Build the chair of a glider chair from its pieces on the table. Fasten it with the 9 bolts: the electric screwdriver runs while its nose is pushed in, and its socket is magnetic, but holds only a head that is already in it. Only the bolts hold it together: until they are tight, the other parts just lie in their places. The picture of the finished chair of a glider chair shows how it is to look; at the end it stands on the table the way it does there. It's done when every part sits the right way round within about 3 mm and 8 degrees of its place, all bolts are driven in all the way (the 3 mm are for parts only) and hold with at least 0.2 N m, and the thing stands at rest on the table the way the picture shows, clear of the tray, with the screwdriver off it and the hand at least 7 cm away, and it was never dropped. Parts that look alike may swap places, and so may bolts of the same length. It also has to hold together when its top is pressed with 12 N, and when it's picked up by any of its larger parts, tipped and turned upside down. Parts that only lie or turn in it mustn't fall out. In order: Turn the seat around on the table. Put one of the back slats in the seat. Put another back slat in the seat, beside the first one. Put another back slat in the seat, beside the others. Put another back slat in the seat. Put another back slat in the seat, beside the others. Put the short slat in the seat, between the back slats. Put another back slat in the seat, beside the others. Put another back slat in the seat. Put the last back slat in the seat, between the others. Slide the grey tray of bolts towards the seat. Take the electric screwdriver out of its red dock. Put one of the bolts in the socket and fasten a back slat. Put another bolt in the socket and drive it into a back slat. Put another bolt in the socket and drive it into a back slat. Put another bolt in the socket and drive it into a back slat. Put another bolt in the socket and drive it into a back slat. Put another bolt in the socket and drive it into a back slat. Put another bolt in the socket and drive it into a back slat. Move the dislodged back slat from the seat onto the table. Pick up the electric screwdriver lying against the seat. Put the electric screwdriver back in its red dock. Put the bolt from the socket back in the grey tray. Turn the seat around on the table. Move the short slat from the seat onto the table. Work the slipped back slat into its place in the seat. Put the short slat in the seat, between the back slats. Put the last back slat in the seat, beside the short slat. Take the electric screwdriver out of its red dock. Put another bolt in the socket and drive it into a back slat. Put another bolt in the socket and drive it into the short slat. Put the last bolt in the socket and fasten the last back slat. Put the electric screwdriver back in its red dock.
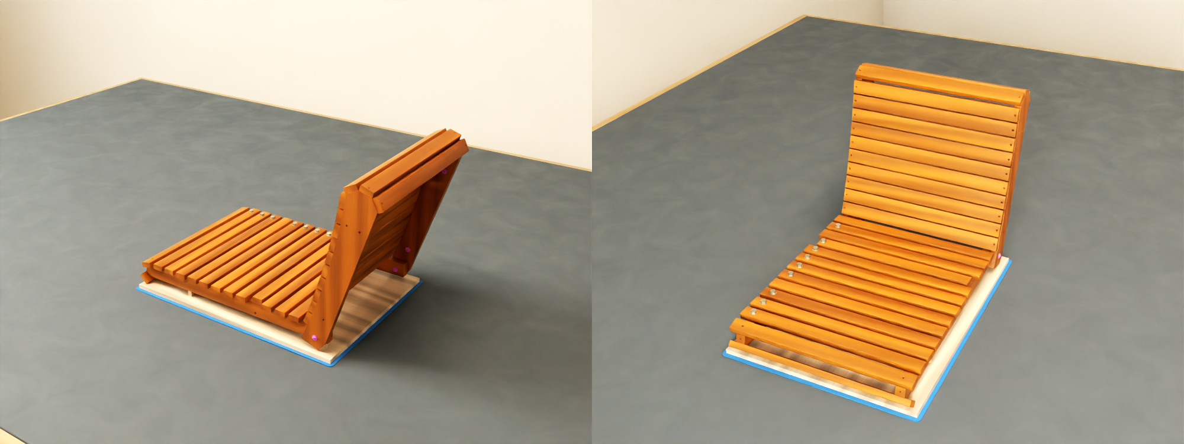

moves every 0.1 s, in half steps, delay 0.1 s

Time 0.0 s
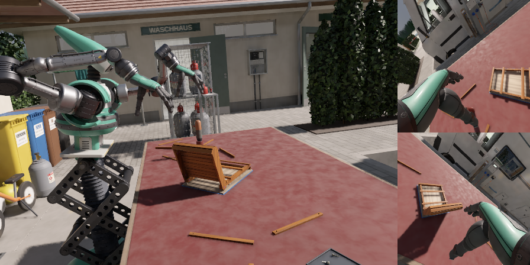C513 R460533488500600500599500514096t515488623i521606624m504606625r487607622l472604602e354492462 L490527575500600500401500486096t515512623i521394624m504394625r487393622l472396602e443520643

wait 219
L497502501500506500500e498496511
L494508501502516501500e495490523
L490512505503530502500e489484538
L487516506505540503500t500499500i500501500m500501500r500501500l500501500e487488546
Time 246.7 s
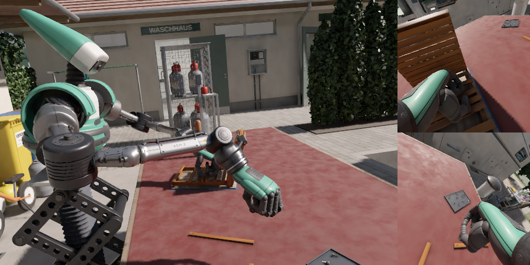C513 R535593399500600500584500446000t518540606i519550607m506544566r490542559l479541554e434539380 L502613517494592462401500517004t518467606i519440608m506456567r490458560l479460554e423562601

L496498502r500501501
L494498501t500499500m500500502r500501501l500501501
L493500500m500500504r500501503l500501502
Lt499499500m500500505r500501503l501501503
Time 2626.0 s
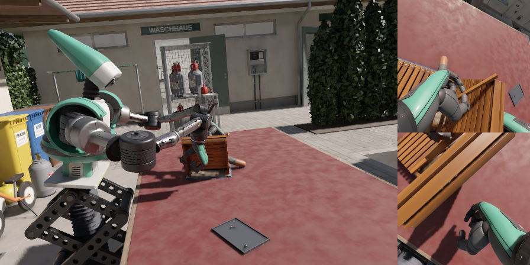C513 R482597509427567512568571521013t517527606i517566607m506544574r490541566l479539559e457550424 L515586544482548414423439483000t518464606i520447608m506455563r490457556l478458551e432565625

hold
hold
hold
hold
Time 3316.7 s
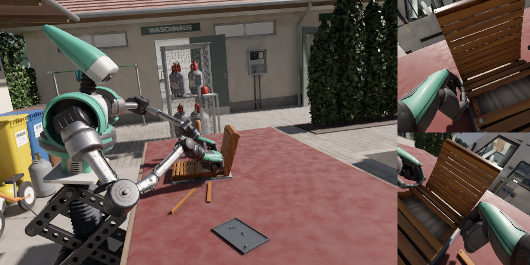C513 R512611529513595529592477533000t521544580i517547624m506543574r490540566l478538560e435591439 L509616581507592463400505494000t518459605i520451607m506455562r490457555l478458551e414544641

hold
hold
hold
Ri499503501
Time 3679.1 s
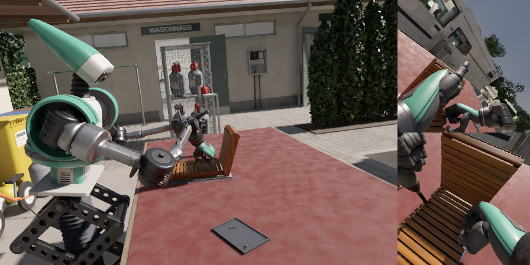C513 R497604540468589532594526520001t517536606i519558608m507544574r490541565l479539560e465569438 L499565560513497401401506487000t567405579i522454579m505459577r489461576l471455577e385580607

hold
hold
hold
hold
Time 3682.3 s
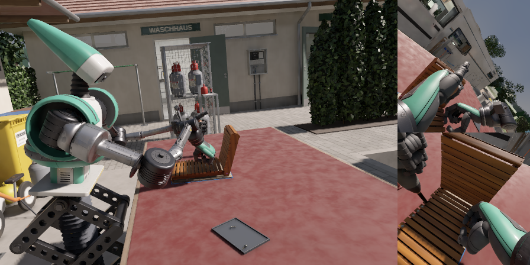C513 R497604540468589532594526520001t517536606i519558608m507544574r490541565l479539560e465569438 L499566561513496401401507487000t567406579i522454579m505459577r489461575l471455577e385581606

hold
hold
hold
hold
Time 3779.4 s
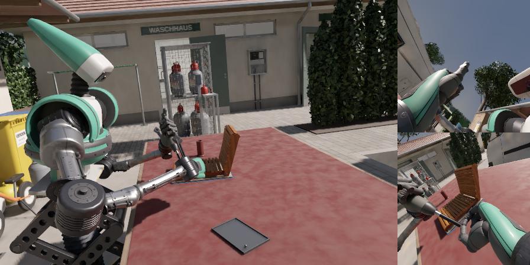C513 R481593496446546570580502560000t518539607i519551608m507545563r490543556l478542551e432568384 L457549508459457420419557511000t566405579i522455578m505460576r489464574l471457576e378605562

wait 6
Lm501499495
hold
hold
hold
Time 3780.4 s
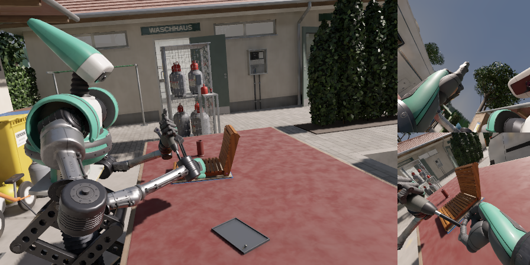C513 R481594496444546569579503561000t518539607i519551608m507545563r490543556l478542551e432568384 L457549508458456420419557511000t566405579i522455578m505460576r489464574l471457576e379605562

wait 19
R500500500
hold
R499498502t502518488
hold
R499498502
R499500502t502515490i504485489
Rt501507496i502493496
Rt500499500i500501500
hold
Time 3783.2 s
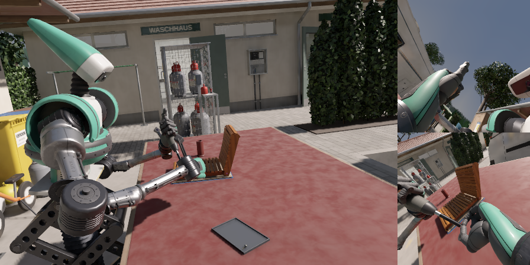C513 R481594496444546569579503561000t518539607i521551608m507545563r490543556l478542551e432568385 L457549508459457420419557511000t566405579i522455578m505460576r489464574l471457576e378605562

Rt500496501i497505502m500500501 Ll500501499
Rt500495500i498509501m500499505r500498503l500499501 L498498499499500497500
Rt500497500i498509500m500498507r500498507l501498505
Rm500498508r500499505l500498504 Lm500499495l500501498
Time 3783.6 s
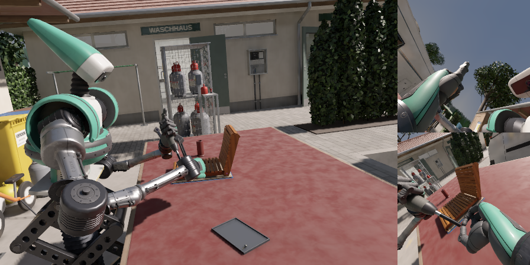C513 R481594496444546569579503561000t518537607i519554609m507544564r490542556l478542551e432568385 L457549508459457420419557511000t567405579i522455578m505460576r489464574l471457576e378605563

Ri500501500m500500506r500500503l501498504 Li500501496
R507494490i500499500r500500502l501498503 L497490508
R518488480497498501500l501499503 L497478519502498501500
R533488498488492500500m499500502r500500502l500500502 L508478539507494504500
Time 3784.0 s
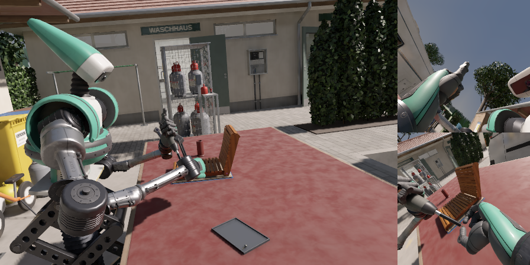C513 R481593496444546569579503561001t518535607i518559608m507543572r490541562l479539556e432568385 L457549509458457420419558511000t566405579i522456578m505460576r489464573l472458575e379605563

R540492533478486500500r500500502 L526484555511490509500m500499495
R540500574466482497500r500500502l500500501 L549496568515486517500
R535508597455480492500l500501501 L561502575517484521500
R528512607448484480500r500499501e606474608 L568506578519482522500e515476572
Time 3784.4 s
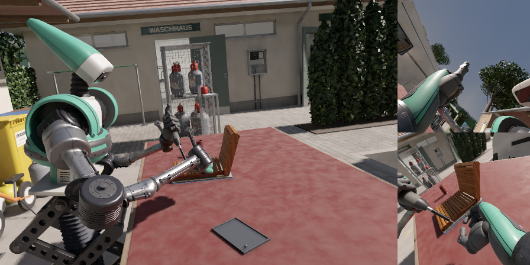C513 R488592500439554558574511567001t518535607i518559608m506543574r490541565l479538558e443569393 L462546518467460415415551509000t566405579i522456578m505461576r489464573l472458575e379604570

R525510605445490471500 L568506578522480521500
R521508600446498462500l500500501 L568506578522480521500
R519510596452504457500 L568506578521480523500
R516510589458508451500 L571504578521480523500
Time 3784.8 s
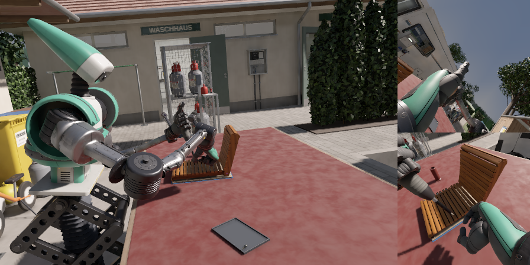C513 R494596520446579528571525566001t518535607i518559608m506543574r490540566l479539559e462563415 L477548534484469407407536504000t566405579i522456578m505461576r489464573l472458575e382598584

R513510583464510445500 L571504575521480523500
R509508573470512444500 L567504573522482521500
R507510567478512445500 L562506567520484520500
R506508557485510450500 L554508557520484518500e517450554
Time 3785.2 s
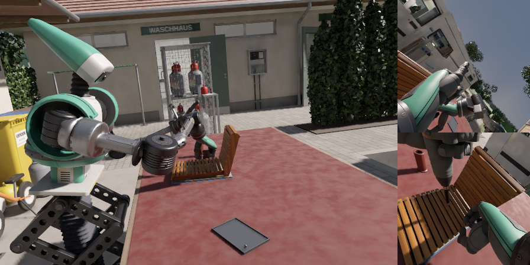C513 R499599537483598505583512554001t518535607i518559608m506543574r490540566l479539560e470555439 L493550551501482402402520495000t566405579i522456578m505461576r489464573l472458575e389588599

R504508548491508456500 L546514550516486515500
R504506538495508461500e500492548 L537520539514488512500
R501508532496506466500 L527526528511492509500
R502506523499504473500 L515526514
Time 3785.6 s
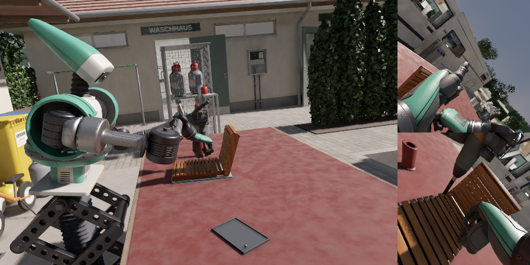C513 R501600546509600499586492550001t518535607i518559608m506543574r490540566l479539560e471554447 L502553559510491401401511489000t566405579i522456578m505461576r489464573l472458575e391582604

R501504517499502480500 L504524505503498502500
R501502510500502488500 L498516499
L498508499
L498500499502500501500
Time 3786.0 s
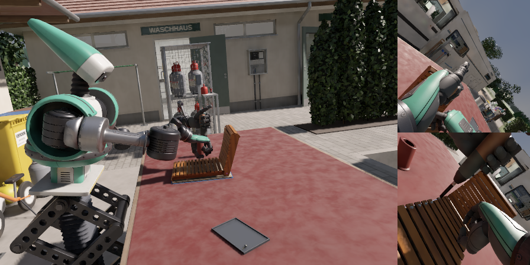C513 R502601550524597498585480548001t518535607i518559608m506543574r490540566l479539560e470554453 L504559561512494401401509487000t566405579i522456578m505461576r489464573l472458575e391583604

hold
hold
hold
hold
hold
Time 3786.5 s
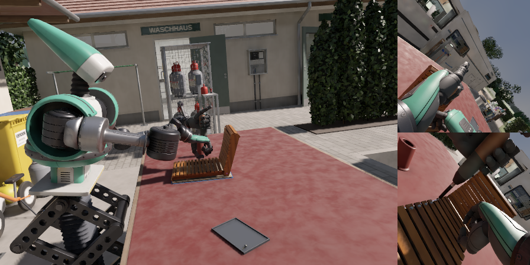C513 R502601550524597498585480548001t518535607i518559608m506543574r490540566l479539560e470554453 L504559561512494401401509487000t566405579i522456578m505461576r489464573l472458575e391583604

hold
hold
hold
hold
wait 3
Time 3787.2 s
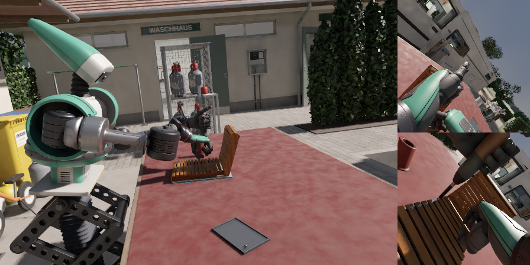C513 R502601550524597498585480548001t518535607i518559608m506543574r490540566l479539560e470554453 L504559561512494401401509487000t566405579i522456578m505461576r489464573l472458575e391583604

hold
hold
hold
hold
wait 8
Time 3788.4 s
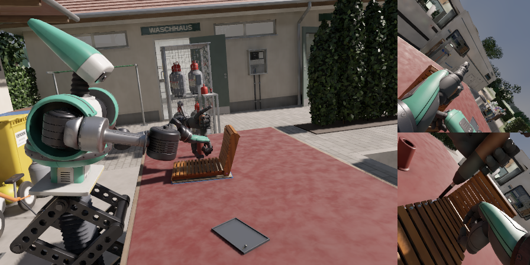C513 R502601550524597498585480548001t518535607i518559608m506543574r490540566l479539560e470554453 L504559561512494401401509487000t566405579i522456578m505461576r489464573l472458575e391583604

hold
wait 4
L498500499503500499500
L496506495506500499500
L496508495
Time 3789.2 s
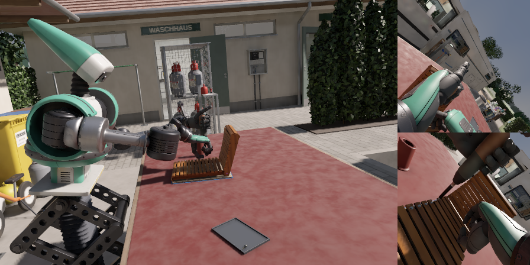C513 R502601550524597498585480548001t518535607i518559608m506543574r490540566l479539560e470554453 L504559561512494401401509487000t566405579i522456578m505461576r489464573l472458575e391583604

L498506496
L498504499503500499500
L498504499
L498504499
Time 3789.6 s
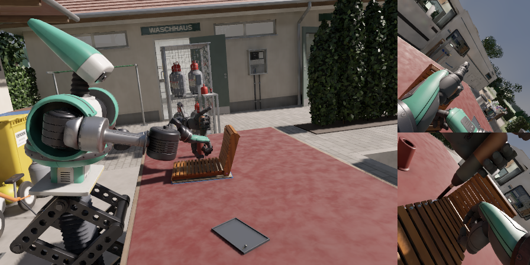C513 R502601550524597498585480548001t518535607i518559608m506543574r490540566l479539560e470554453 L503561561512496401401510487000t566405579i522456578m505461576r489464573l472458575e391583604

L500504500
L500504500
L500504500
L498502499
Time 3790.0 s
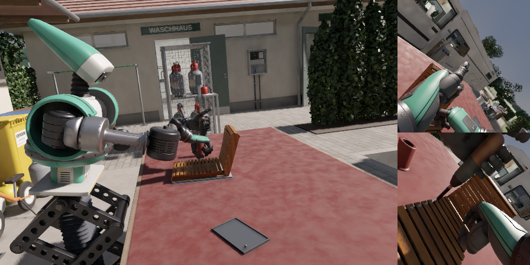C513 R502601550524597498585480548001t518535607i518559608m506543574r490540566l479539560e470554453 L504562561512496401401510487000t566405579i522456578m505461576r489464573l472458575e391583603

hold
hold
L500502500
hold
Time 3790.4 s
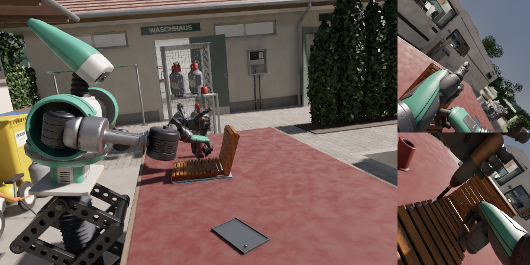C513 R502601550524597498585480548001t518535607i518559608m506543574r490540566l479539560e470554453 L503562560512497401401510487000t566405579i522456578m505461576r489464573l472458575e391583603

hold
hold
hold
hold
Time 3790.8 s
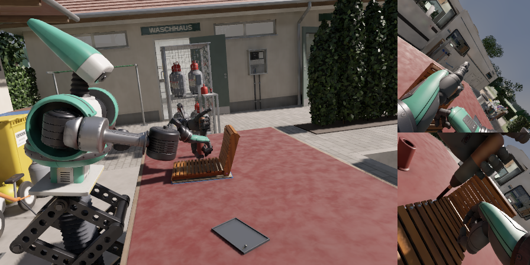C513 R502601549524597498585480548001t518535607i518559608m506543574r490540566l479539560e470554453 L503562560512497401401510487000t566405579i522456578m505461576r489464573l472458575e391583603

hold
hold
hold
hold
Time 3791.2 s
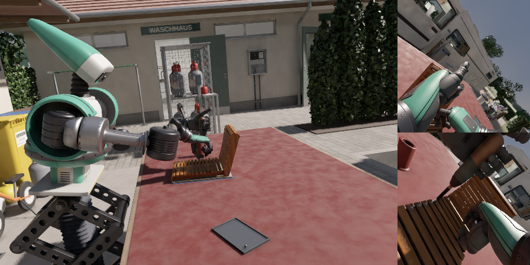C513 R502601550524597498585480548001t518535607i518559608m506543574r490540566l479539560e470554453 L503562560512497401401510487000t566405579i522456578m505461576r489464573l472458575e391583603

hold
hold
hold
hold
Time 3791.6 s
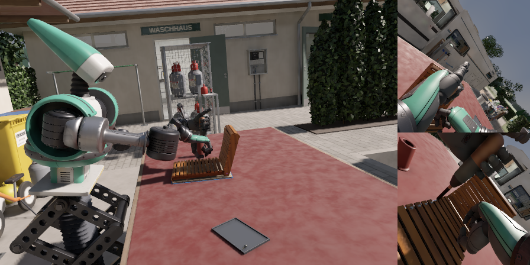C513 R502601550524597498585480548001t518535607i518559608m506543574r490540566l479539560e470554453 L503562560512497401401510487000t566405579i522456578m505461576r489464573l472458575e391583603

hold
hold
hold
hold
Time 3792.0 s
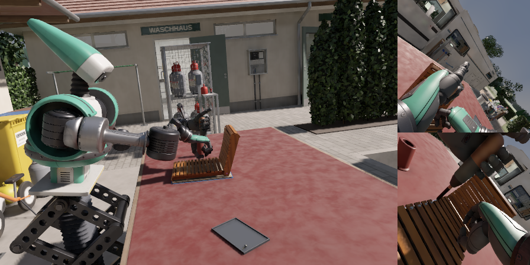C513 R502601550524597498585480548001t518535607i518559608m506543574r490540566l479539560e470554453 L503562560512497401401510487000t566405579i522456578m505461576r489464573l472458575e391583603

hold
hold
hold
hold
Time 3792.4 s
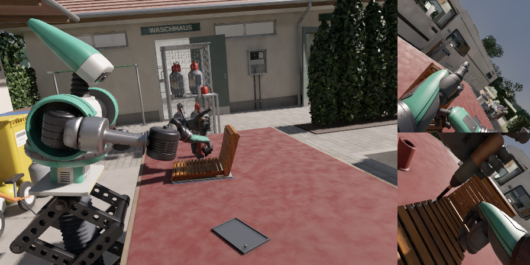C513 R502601550524597498585480548001t518535607i518559608m506543574r490540566l479539560e470554453 L503562560512497401401510487000t566405579i522456578m505461576r489464573l472458575e391583603

L500496500
L500492500
hold
L498492499
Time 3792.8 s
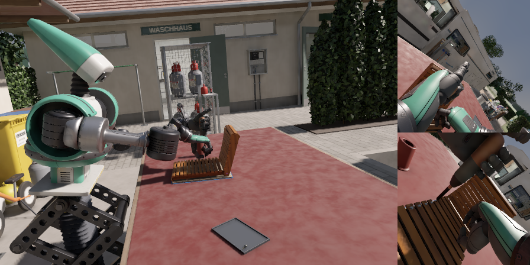C513 R502601550524597498585480548001t518535607i518559608m506543574r490540566l479539560e470554453 L503562560512497401401510487000t566405579i522456578m505461575r489464573l472458575e391583604

L499496497
hold
L500502500
hold
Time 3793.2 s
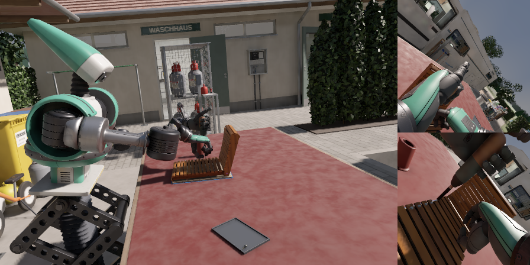C513 R502601550524597498585480548001t518535607i518559608m506543574r490540566l479539560e470554453 L504561560512496401401510487000t566405579i522456578m505461575r489464573l472458575e391583603

L498504499
L498504499
hold
hold
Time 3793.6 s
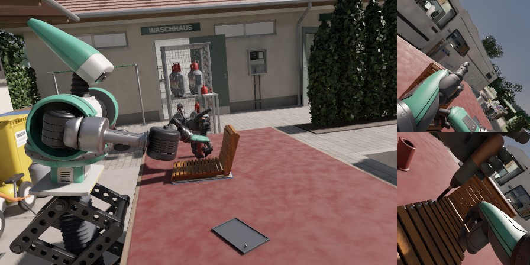C513 R502601550524597498585480548001t518535607i518559608m506543574r490540566l479539560e470554453 L503562560512496401401510487000t566405579i522456578m505461575r489464573l472458575e391584603

hold
hold
hold
hold
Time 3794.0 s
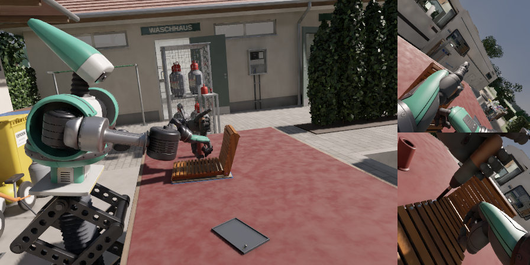C513 R502601550524597498585480548001t518535607i518559608m506543574r490540566l479539560e470554453 L503563560512496401401510487000t566405579i522456578m505461575r489464573l472458575e391584603

hold
hold
hold
hold
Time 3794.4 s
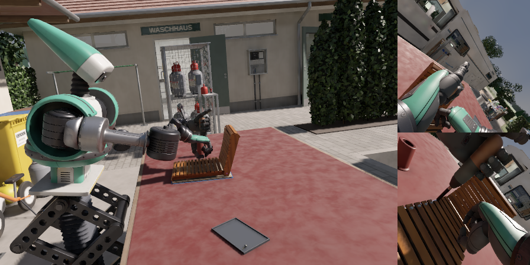C513 R502601550524597498585480548001t518535607i518559608m506543574r490540566l479539560e470554453 L503563560512496401401510487000t566405579i522456578m505461575r489464573l472458575e391584603

hold
hold
hold
hold
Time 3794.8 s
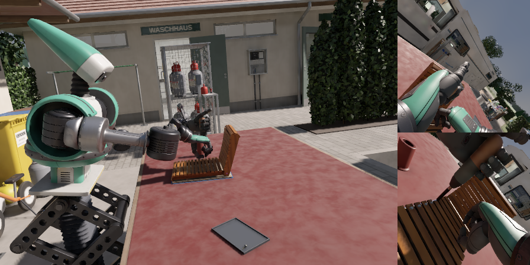C513 R502601550524597498585480548001t518535607i518559608m506543574r490540566l479539560e470554453 L503563560512496401401510487000t566405579i522456578m505461575r489464573l472458575e391584603

hold
hold
hold
hold
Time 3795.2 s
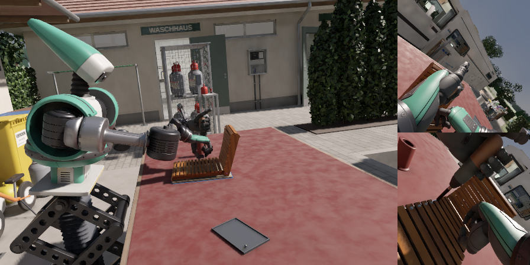C513 R502601550524597498585480548001t518535607i518559608m506543574r490540566l479539560e470554453 L503563560512496401401510487000t566405579i522456578m505461575r489464573l472458575e391584603

hold
hold
hold
hold
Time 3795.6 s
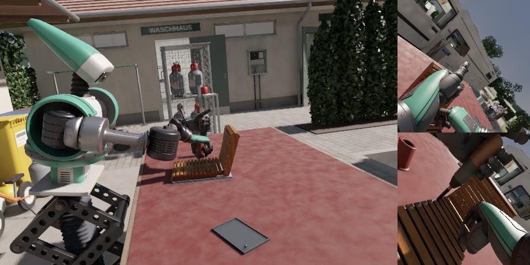C513 R502601550524597498585480548001t518535607i518559608m506543574r490540566l479539560e470554453 L503563560512496401401510487000t566405579i522456578m505461575r489464573l472458575e391584603

hold
hold
hold
hold
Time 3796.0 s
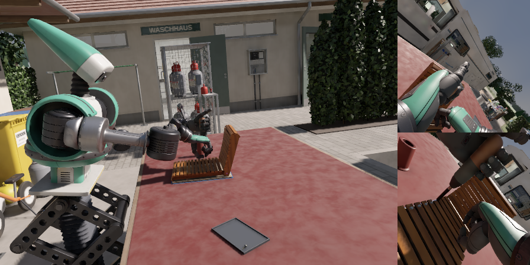C513 R502601550524597498585480548001t518535607i518559608m506543574r490540566l479539560e470554453 L503563560512496401401510487000t566405579i522456578m505461575r489464573l472458575e391584603

hold
hold
hold
L499500497
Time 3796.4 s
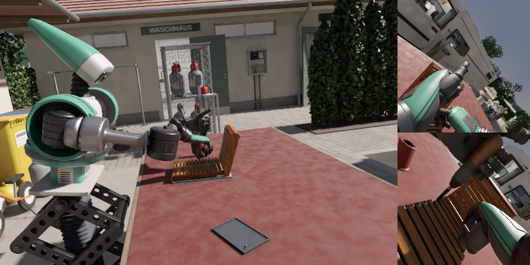C513 R502601550524597498585480548001t518535607i518559608m506543574r490540566l479539560e470554453 L503563560512496401401510487000t566405579i522456578m505461575r489464573l472458575e391584603

hold
hold
L500500500
L500502500
